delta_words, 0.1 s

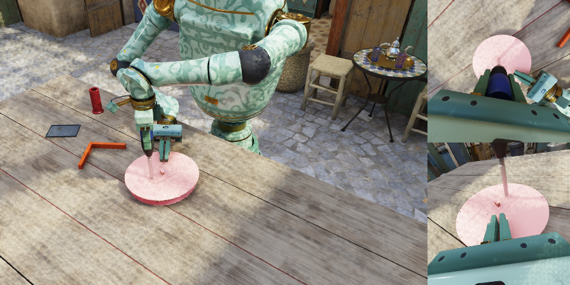R -156 785 971, 0 37 -93, -100 0 0, 6. L -186 651 882, 0 100 -1, -15 1 99, 37. Base. Camera 836, 1 60 80, 100 -1 0

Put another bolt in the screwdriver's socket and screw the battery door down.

R right 0 tipaway 0 open 2 L down 1 close 37
